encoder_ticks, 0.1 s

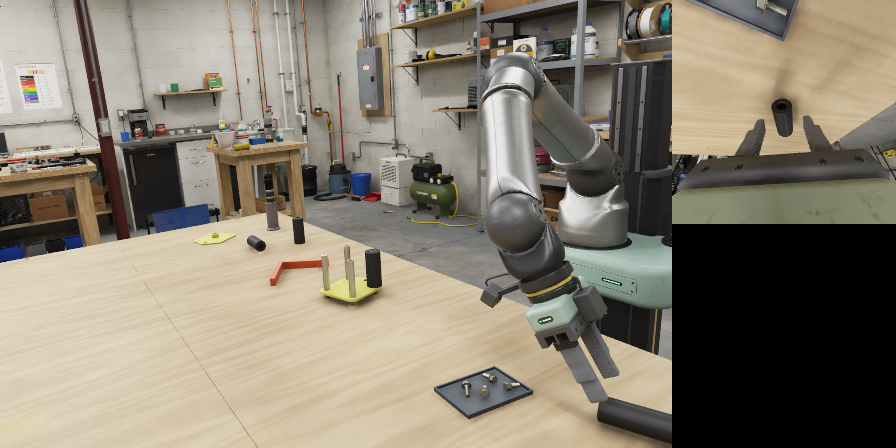R joints -4 52 33 83 6 48 -89, 552 354 57, -18 47 -87, -94 -35 0, 54. Torso joints 430. Base. Camera 1106 687 426, -48 -85 -24, -86 50 -7
2008,2639,2429,2988,2112,2595,1034,54,430,0,0,2048

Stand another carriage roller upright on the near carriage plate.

2005,2642,2428,2987,2112,2593,1035,54,430,0,0,2048
